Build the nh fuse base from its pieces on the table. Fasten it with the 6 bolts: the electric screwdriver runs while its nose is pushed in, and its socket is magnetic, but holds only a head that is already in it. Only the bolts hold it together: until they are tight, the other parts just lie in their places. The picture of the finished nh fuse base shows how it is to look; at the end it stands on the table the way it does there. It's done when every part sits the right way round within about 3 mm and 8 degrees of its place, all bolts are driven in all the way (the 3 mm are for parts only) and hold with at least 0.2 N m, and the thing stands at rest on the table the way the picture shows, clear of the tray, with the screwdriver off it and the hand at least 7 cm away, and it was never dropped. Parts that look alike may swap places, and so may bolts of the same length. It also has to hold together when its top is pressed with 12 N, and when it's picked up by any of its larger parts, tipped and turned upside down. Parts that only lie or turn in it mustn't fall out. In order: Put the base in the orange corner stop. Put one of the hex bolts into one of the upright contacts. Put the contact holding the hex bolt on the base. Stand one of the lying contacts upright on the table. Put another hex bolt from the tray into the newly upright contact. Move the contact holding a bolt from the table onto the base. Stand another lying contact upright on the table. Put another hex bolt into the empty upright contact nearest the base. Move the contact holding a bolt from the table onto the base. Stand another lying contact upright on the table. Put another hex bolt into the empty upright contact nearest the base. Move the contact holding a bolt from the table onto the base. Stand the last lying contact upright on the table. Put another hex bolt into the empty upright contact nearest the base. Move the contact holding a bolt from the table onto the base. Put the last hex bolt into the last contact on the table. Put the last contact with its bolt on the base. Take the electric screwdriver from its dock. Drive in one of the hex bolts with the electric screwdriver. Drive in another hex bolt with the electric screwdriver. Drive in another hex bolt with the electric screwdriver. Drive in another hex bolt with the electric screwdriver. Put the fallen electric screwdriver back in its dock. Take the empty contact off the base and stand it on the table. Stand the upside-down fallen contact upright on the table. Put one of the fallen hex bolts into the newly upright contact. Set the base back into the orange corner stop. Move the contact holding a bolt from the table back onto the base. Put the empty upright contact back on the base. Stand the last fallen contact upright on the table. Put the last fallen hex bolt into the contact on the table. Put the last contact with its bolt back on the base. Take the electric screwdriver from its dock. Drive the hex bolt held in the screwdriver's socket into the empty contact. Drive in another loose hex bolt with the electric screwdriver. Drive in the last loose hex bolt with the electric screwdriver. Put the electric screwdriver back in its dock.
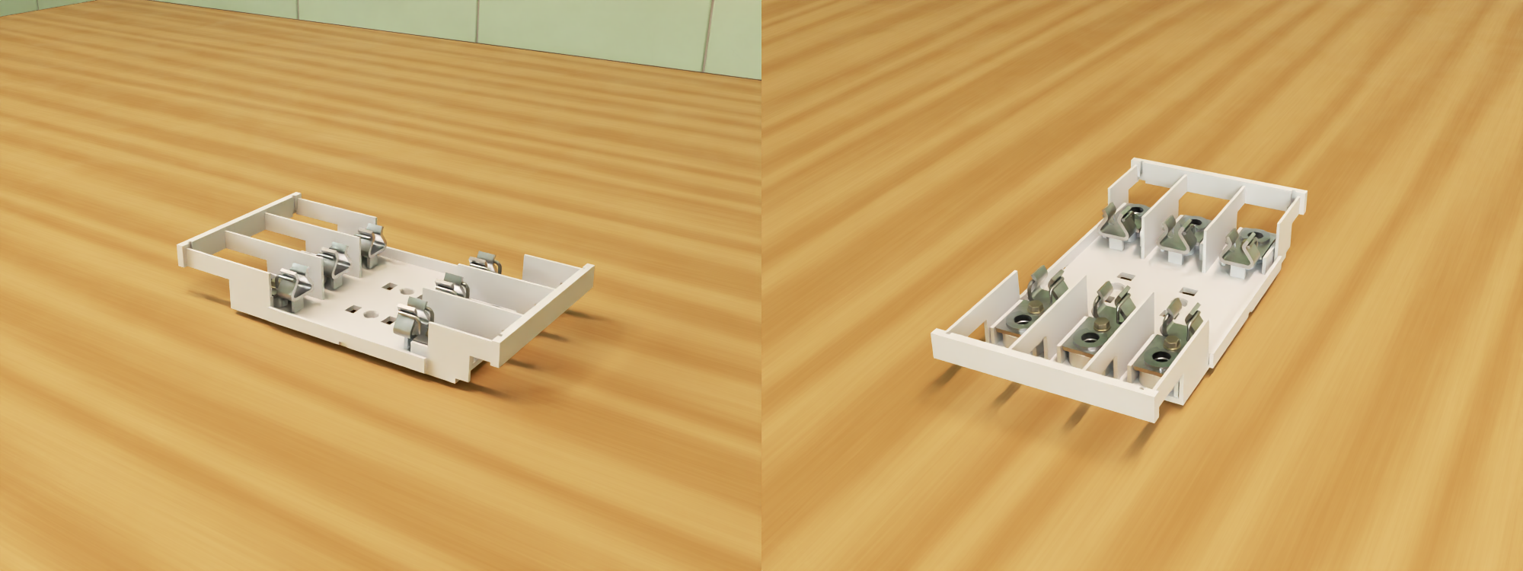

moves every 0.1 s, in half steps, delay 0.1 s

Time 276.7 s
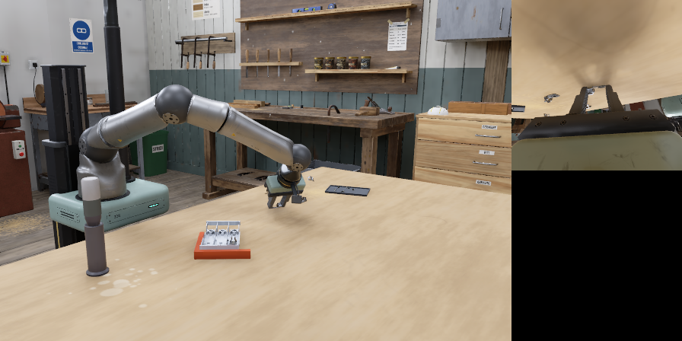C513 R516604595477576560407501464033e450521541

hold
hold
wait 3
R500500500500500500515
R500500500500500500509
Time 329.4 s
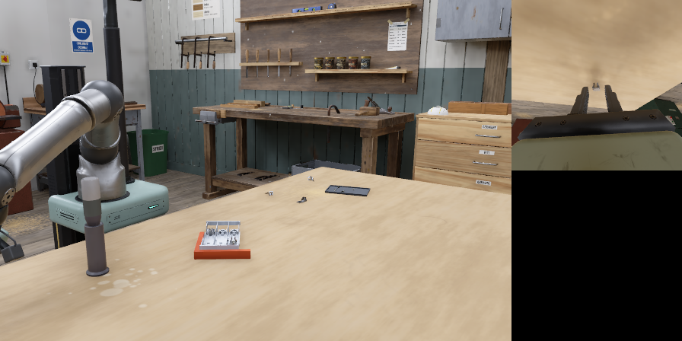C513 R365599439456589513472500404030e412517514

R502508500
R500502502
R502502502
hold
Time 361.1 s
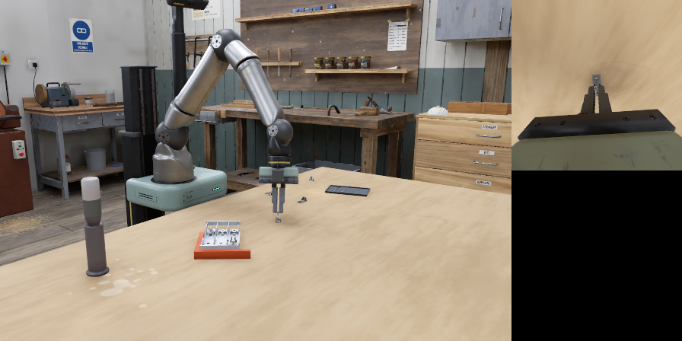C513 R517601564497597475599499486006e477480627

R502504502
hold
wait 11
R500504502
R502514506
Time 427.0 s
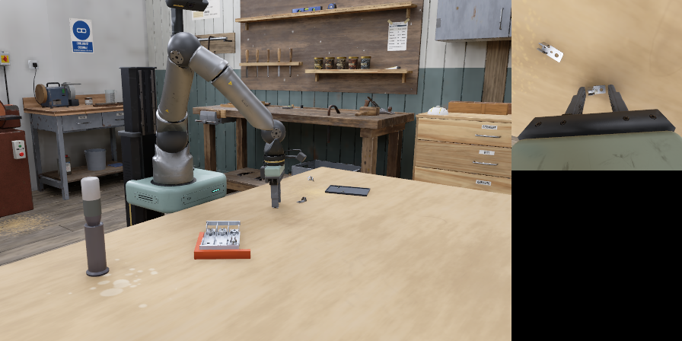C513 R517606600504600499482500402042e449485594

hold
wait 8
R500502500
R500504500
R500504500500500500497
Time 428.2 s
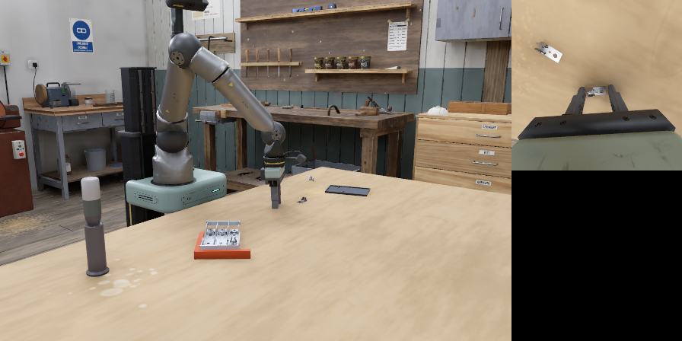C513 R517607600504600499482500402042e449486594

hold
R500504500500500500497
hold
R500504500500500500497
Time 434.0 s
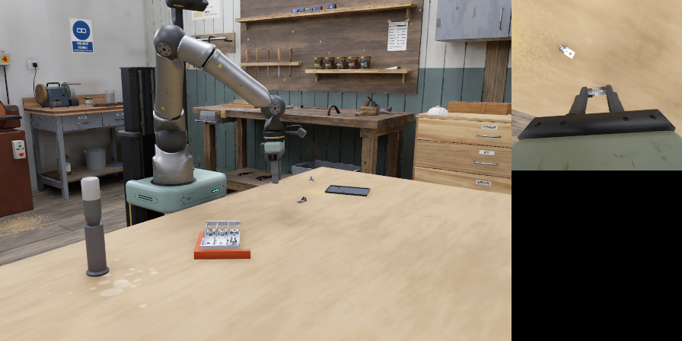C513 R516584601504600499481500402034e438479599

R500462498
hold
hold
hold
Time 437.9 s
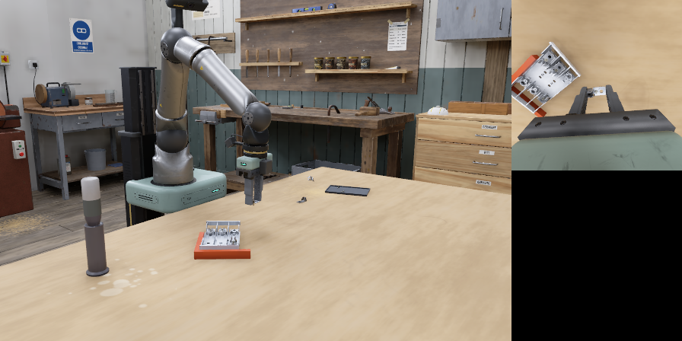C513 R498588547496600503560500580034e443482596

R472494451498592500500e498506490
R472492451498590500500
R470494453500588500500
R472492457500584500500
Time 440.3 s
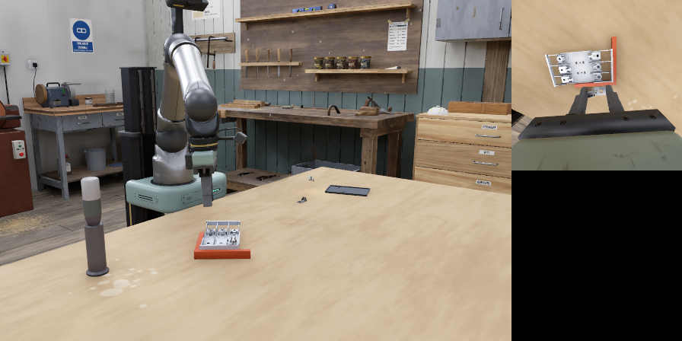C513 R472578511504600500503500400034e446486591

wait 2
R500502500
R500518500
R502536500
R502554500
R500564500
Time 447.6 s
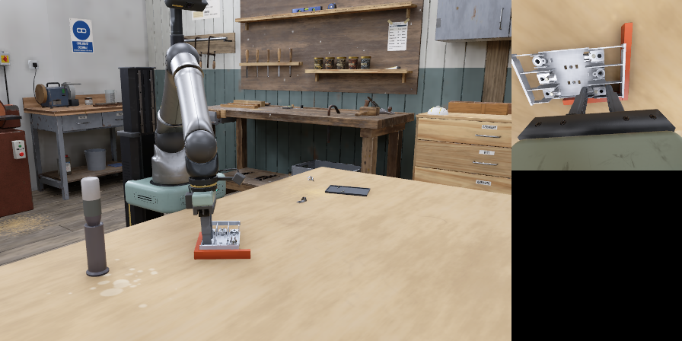C513 R471602511504600498503498400034e448493585

hold
hold
hold
hold
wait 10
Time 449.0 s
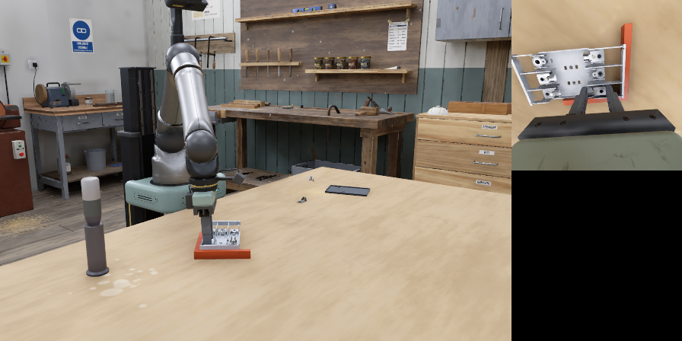C513 R471602511504600498503498400034e448493585

hold
hold
hold
B500499501
B500498502
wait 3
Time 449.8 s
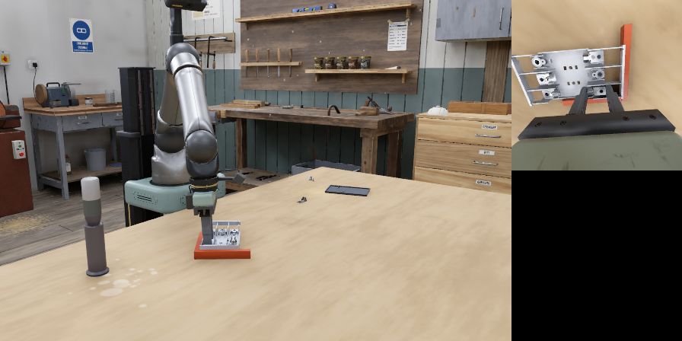C513 R471602511504600498503498400034e448493585

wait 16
R500502500
R500506500
R500510500e500512500
R500510500
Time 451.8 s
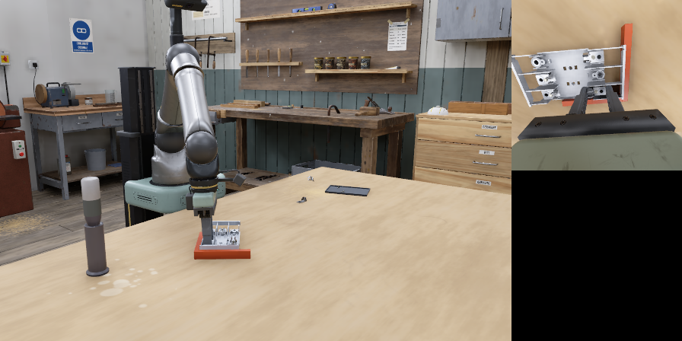C513 R471603511504600498503498400034e448493584

hold
R500500500
hold
hold
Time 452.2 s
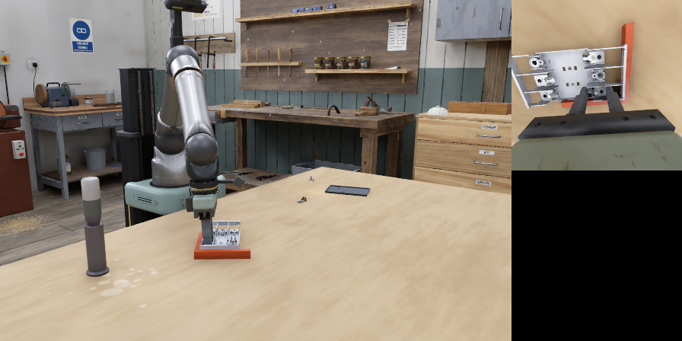C513 R471604511504600498503498400034e448495585

hold
hold
hold
hold
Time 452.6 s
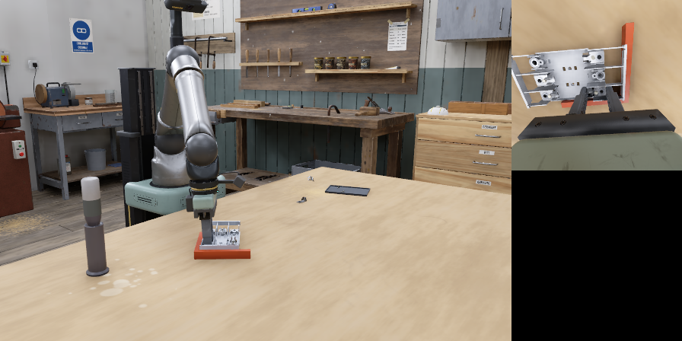C513 R471604511504600498503498400034e448495585

hold
hold
hold
hold
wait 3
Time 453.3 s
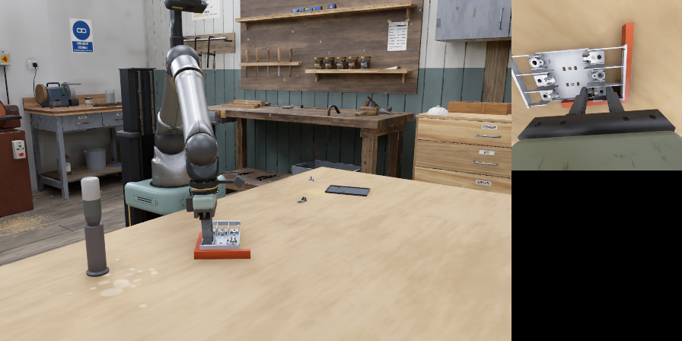C513 R471604511504600498503498400034e448495585

hold
hold
R500500500500500500505
hold
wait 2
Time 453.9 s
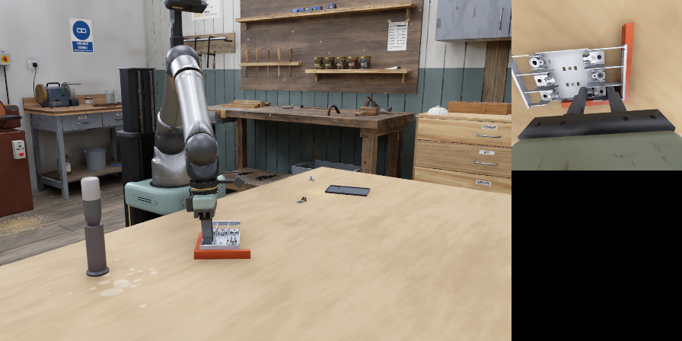C513 R471604511504600498503498400039e448495585

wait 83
R500486500
R502464500
R513448511500500500507
R530446533500498500500
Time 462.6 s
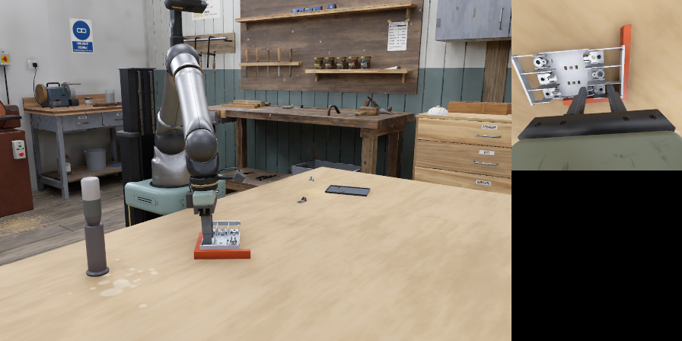C513 R472600511504600498503498400039e448493586

R547460556500498502500
R560482575502498502500
R564498583502496502500
R560502585
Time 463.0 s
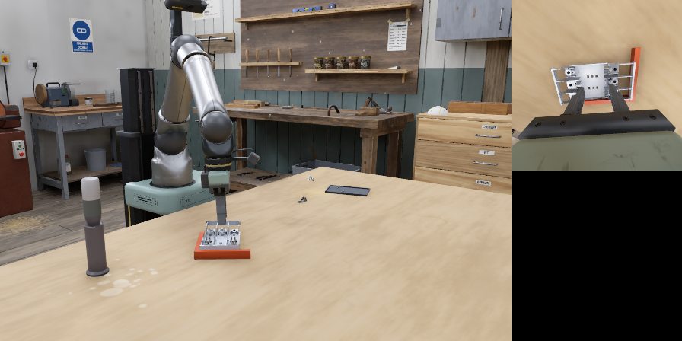C513 R483592525503600498505498400046e452485599

R560500583502496502500
R562498581502496502500
R564498581e514486537
R564500585500496502500
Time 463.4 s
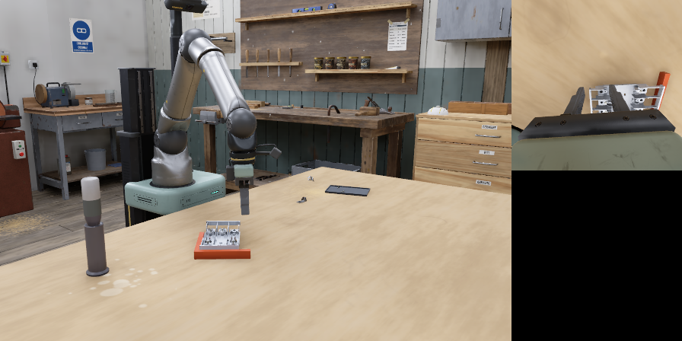C513 R497592544502600499508499400046e456480608

R562500585502496502500
R560502583502496502500
R556500584
R556502588502498502500
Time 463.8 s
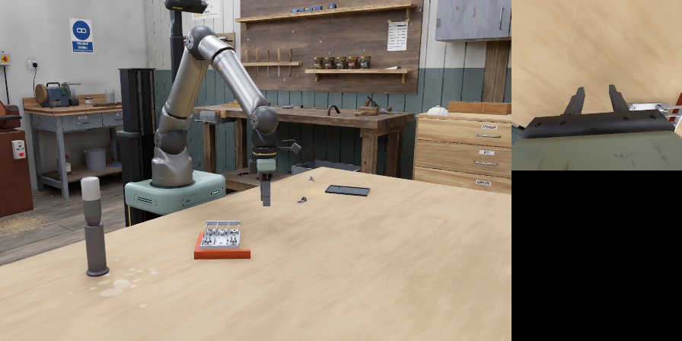C513 R509592560500600499510499401046e460479615

R552502590502496502500
R546502590
R542500592500496498500
R540502594502496492500
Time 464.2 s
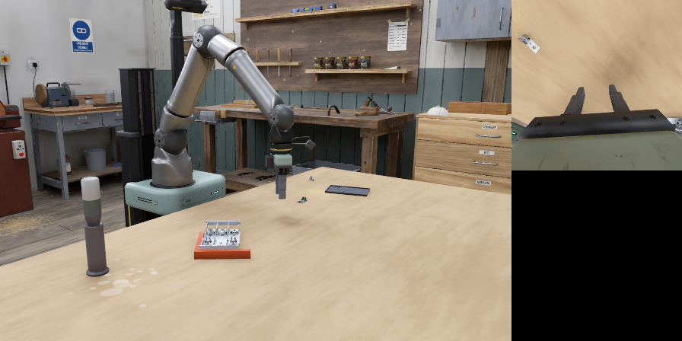C513 R521592583500600500512500401046e464477625

R540500596503496486500
R540498596503498480500e481486525
R536500594503498478500
R532498593505496478500
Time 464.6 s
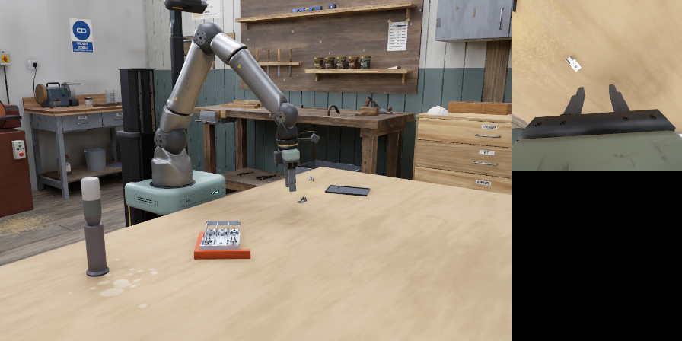C513 R529592602509600501515500401046e462474630

R532498595505496478500
R530500595505496478500
R530502597503496478500
R529504599503498478500
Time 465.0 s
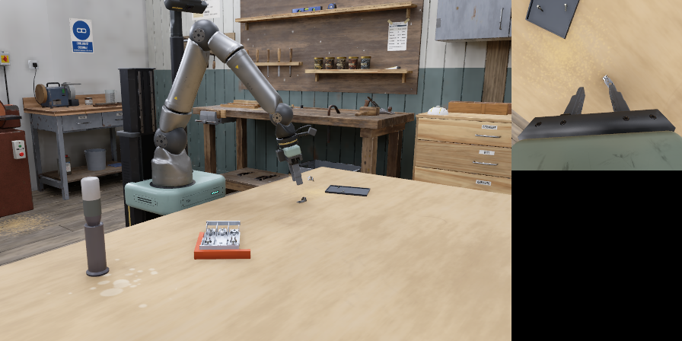C513 R536592623526596505518500402046e458472636

R525504599505498478500
R520504595505496478500
R520502595505496478500
R523502599505496478500
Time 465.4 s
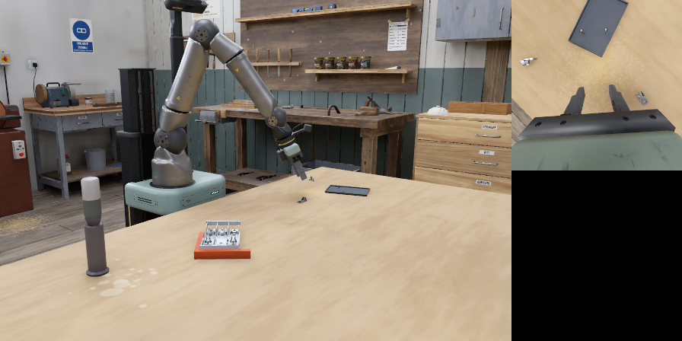C513 R542593645542590508520500402046e458471641

R527500599505496478500
R528500597505498480500
R528498595505498480500e529510529
R524498595505496478500
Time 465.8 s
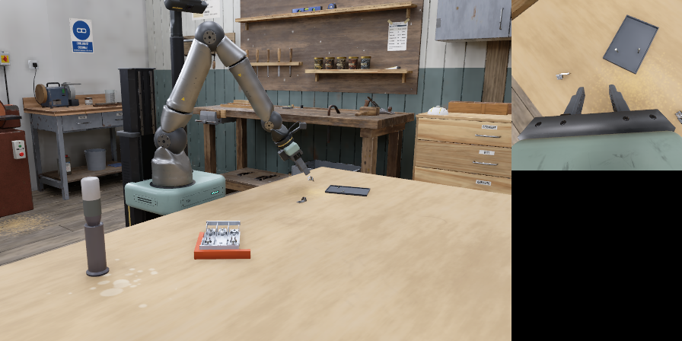C513 R547593667556582512522500402046e463473645

R520502583505496480500
R515510565503498486500
R510516544502498490500
R503520520
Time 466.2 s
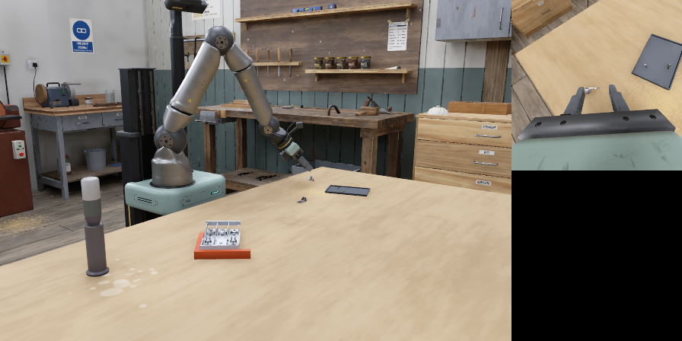C513 R552595686567572516524499403046e472477651

R498520504502500500500
R500514500
R500508498
hold
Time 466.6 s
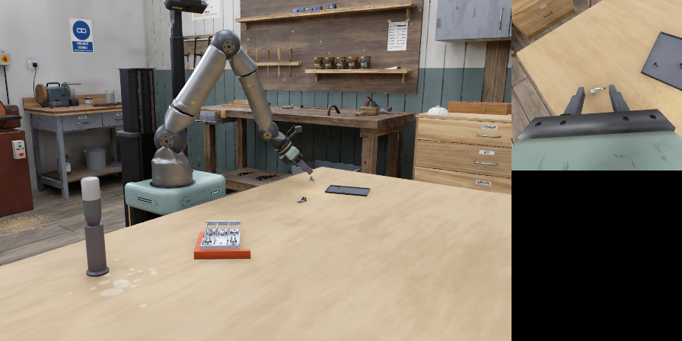C513 R552598687568572517524500403046e475479650

hold
R500502500
hold
hold
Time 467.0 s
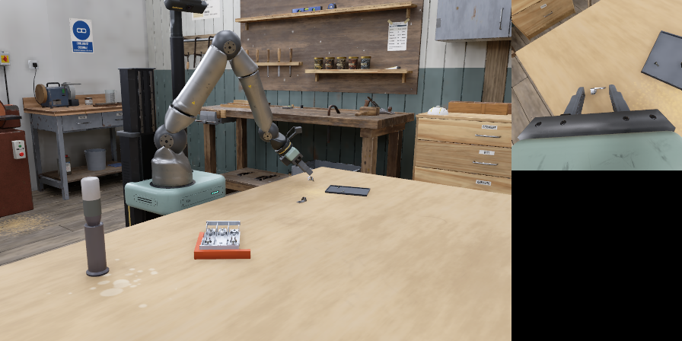C513 R552599687568572517524500403046e475479650

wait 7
R502502500
R504516500e514510505
R508526500
R506522500
R502512500
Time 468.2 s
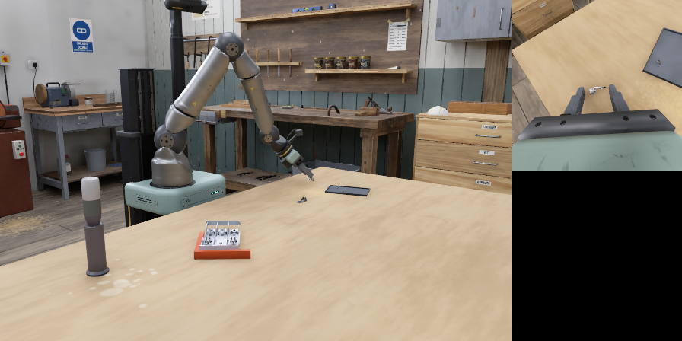C513 R553602687568572517524500403046e478481650

R500508500
R502506500
R502504498
hold
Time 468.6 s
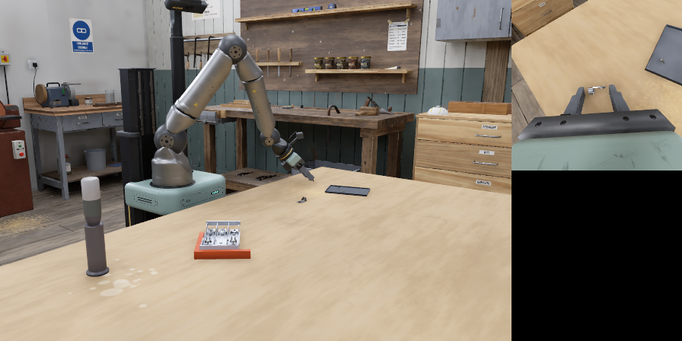C513 R554604687568572517524500403046e481483650

R500502500
hold
hold
R500502500
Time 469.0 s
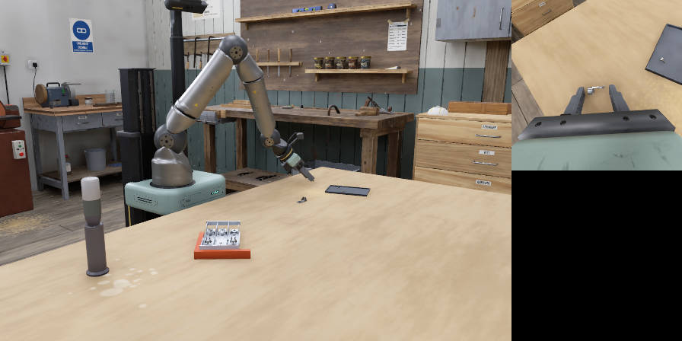C513 R554604687568572517524500403046e481483650

hold
hold
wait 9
R500500500500500500497
hold
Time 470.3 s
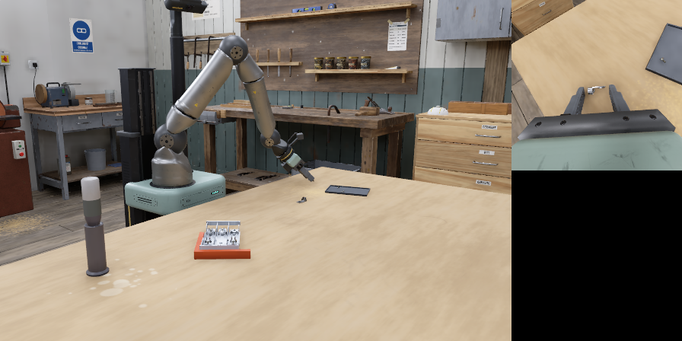C513 R554605687568572517524500403046e481483650

R500500500500500500497
hold
R500500500500500500497
hold
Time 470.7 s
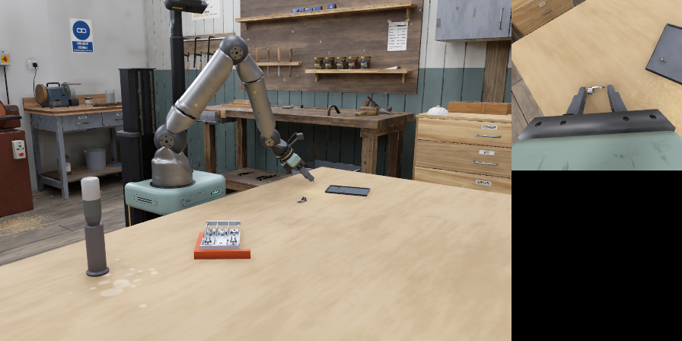C513 R554605687568572517524500403037e481483650

R500500500500500500497
hold
R500500500500500500497
hold
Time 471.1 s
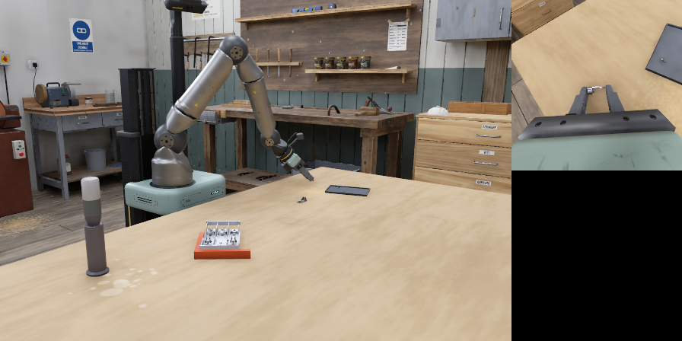C513 R554605687568572517524500403034e481483650

R500500500500500500497
hold
R500500500500500500497
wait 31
R500496500
R500482500
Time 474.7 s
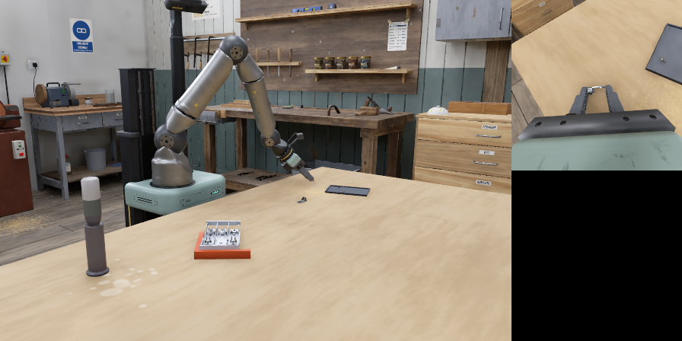C513 R554605687568572517524500403033e481483650

R500466500
R498452502
R498444502
R500446500
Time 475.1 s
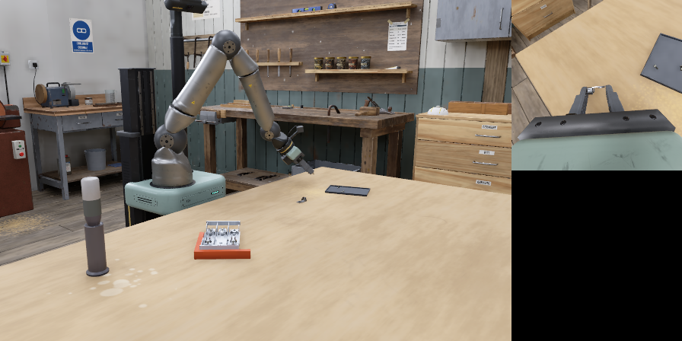C513 R553596687568572517524500403033e475479650

R502454500
R502472500
hold
hold
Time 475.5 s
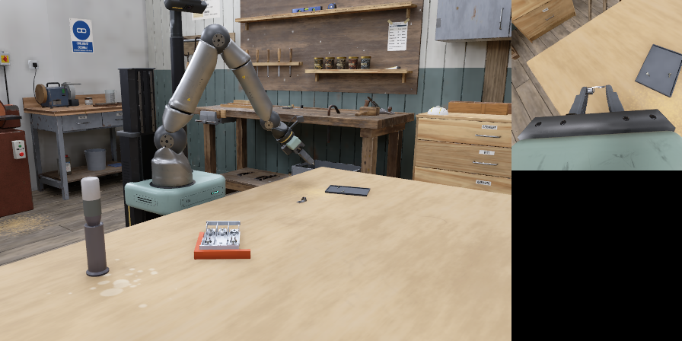C513 R554588687568572517524500403033e466474652

hold
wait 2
B501504500
B501511500
B500520500
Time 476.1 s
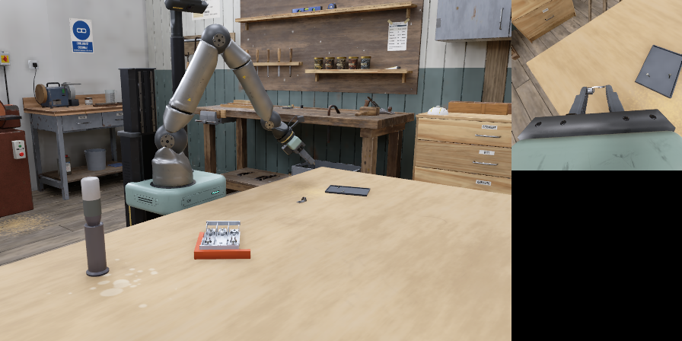C513 R555588688568572517524500403033e467474652

B501530500
B502538500
B502546500
B502552499
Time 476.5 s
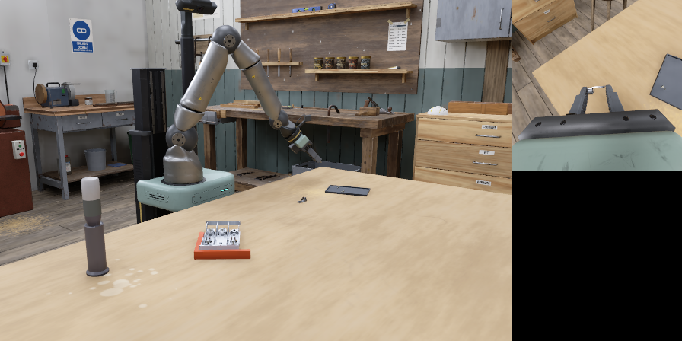C513 R564588699568572517524500403033e474474662

B502557499
B502561500
B502565500
B502567499
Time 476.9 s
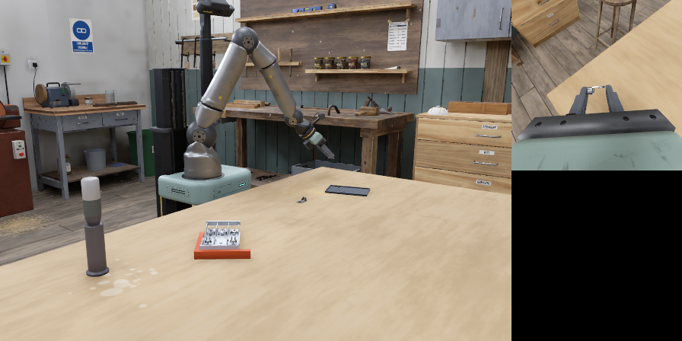C513 R580588719568572517524500403033e490474681

B502567499
B502566500
B503564500
B503561500
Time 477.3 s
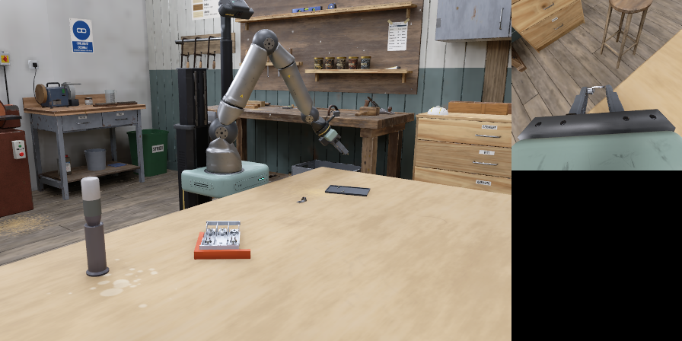C513 R599588743568572517524500403033e509474704

R500500500 B501556500
B501551500
B502544499
B501537499
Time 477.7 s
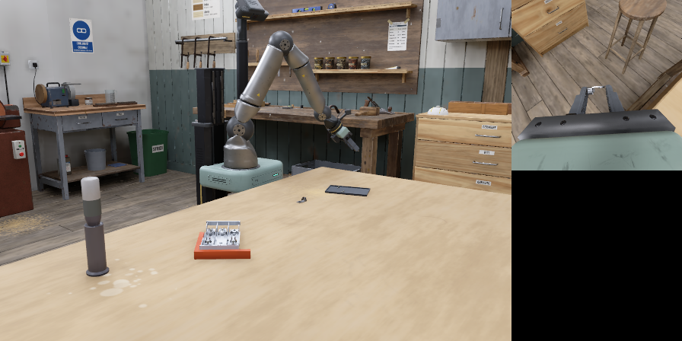C513 R615588762568572516524500403033e526474724

B501529500
B501520500
B500510500
hold
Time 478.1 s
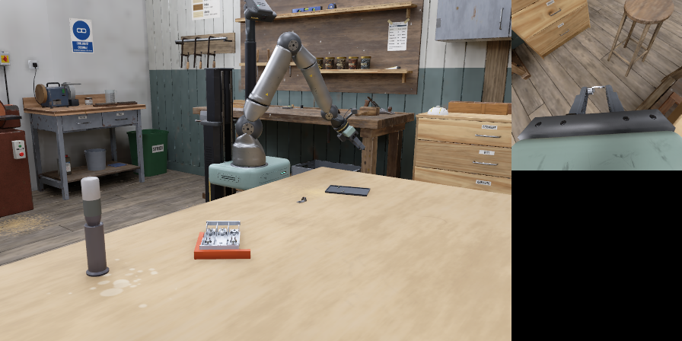C513 R622588770568572516524500403033e534474735

hold
hold
hold
hold
hold
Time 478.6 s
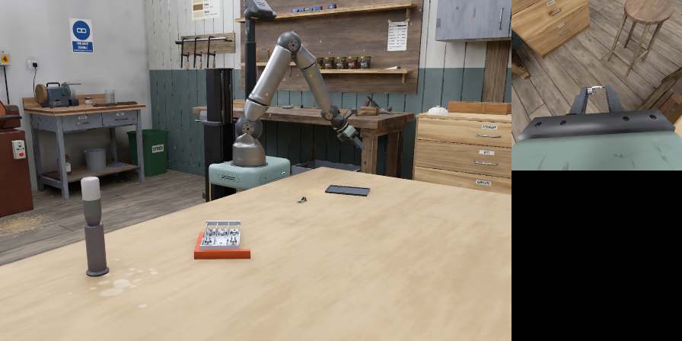C513 R622588770568572516524500403033e534474735

hold
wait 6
R493500486498494504500
R484502467497486512500
R473502445495478522500
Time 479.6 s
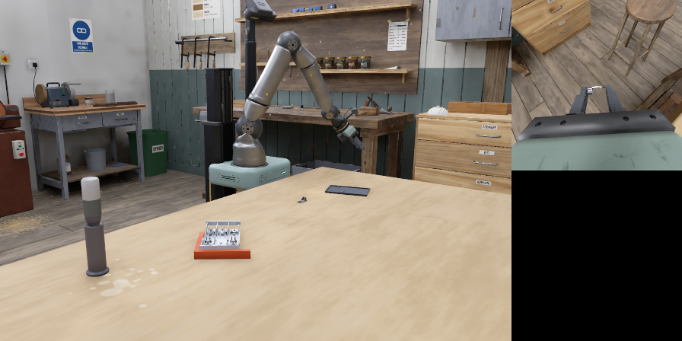C513 R621588768565574518527500404033e534474734

R463502428491470528500
R458502418487466529500
R460506418485466529500e480498459
R460506420483466529500
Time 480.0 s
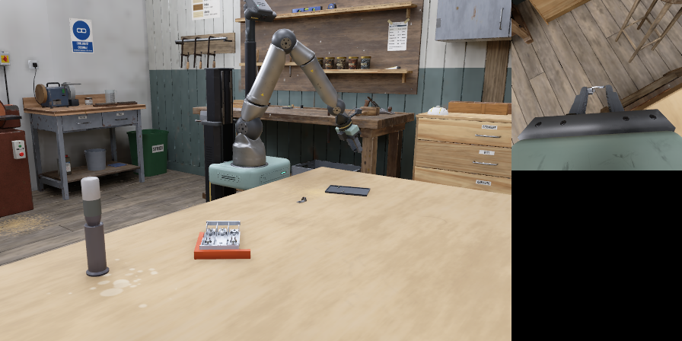C513 R613589752544587524548500412033e528472721

R460504420481466527500
R460504418479466527500
R458504418479466527497e499502486
R458504420477466525500
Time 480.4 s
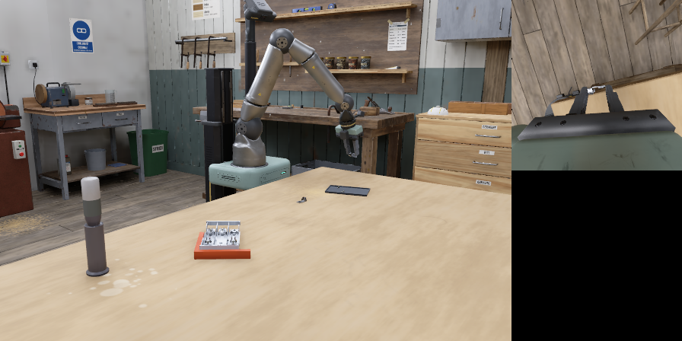C513 R603590732517597517571500430033e526472717

R460504420475466521500
R460506424475464519500
R458506420475464515500
R456506418478466511500
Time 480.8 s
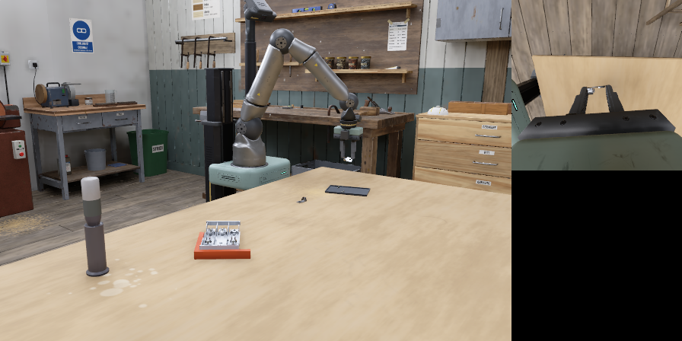C513 R596591716501600503586500449033e526472716

R454504416484466509500
R456504414486464507500
R460504418486464505500e479496483
R462504420486464503500
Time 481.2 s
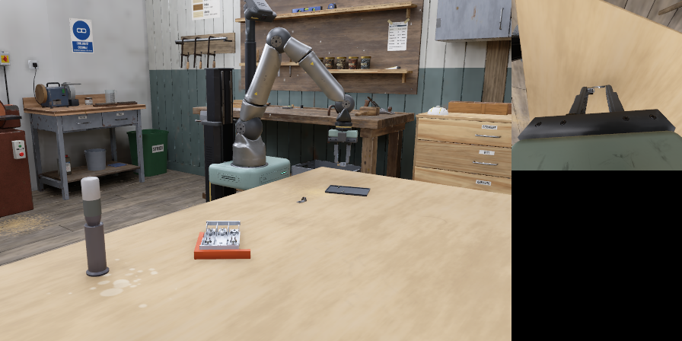C513 R586592697497599490597501474033e523472715

R460504420486464503500
R456504420486464501500
R454504418488464501500
R456502418488466501500
